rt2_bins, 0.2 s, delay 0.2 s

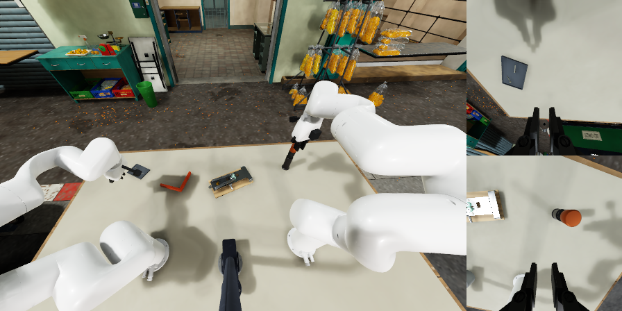R 399 -352 292, -1 0 -100, 29 -96 0, 21. L 388 519 164, 20 34 -92, -97 19 -14, 14. Camera -83 -6 805, 65 -5 -76, -8 -100 0

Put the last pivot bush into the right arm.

0 128 128 128 128 128 128 195 126 99 132 128 107 166 228
